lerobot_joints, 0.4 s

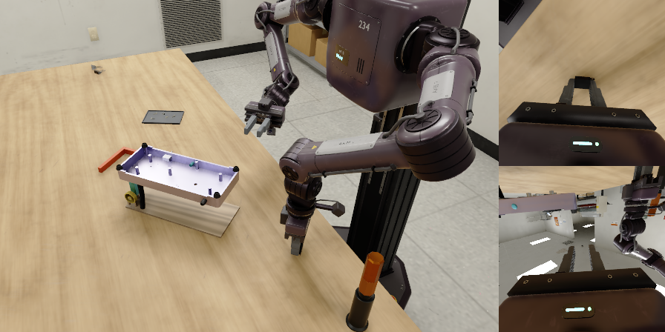R joints 18 71 -87 132 41 7 34, 372 -67 213, 71 71 0, -71 71 -1, 26. L joints 86 45 -122 112 -58 -15 -69, 368 192 15, 0 0 -100, 68 74 0, 28. Torso joints 736. Base. Camera 758 764 782, -33 -73 -60, -91 41 0
{"right_j1.pos": 18.1, "right_j2.pos": 71.3, "right_j3.pos": -87.0, "right_j4.pos": 132.3, "right_j5.pos": 40.6, "right_j6.pos": 7.2, "right_j7.pos": 33.9, "right_grip.pos": 24, "left_j1.pos": 85.9, "left_j2.pos": 44.9, "left_j3.pos": -122.5, "left_j4.pos": 111.8, "left_j5.pos": -57.7, "left_j6.pos": -15.3, "left_j7.pos": -69.3, "left_grip.pos": 25, "t1.pos": 735.8, "forward.pos": 0.0, "left.pos": 0.0, "turn_left.pos": 0.0}

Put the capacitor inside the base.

{"right_j1.pos": 18.1, "right_j2.pos": 71.3, "right_j3.pos": -87.0, "right_j4.pos": 132.3, "right_j5.pos": 40.6, "right_j6.pos": 7.2, "right_j7.pos": 33.9, "right_grip.pos": 24, "left_j1.pos": 86.3, "left_j2.pos": 45.0, "left_j3.pos": -122.3, "left_j4.pos": 112.1, "left_j5.pos": -58.1, "left_j6.pos": -15.1, "left_j7.pos": -69.1, "left_grip.pos": 0, "t1.pos": 735.8, "forward.pos": 0.0, "left.pos": -0.1, "turn_left.pos": 0.0}
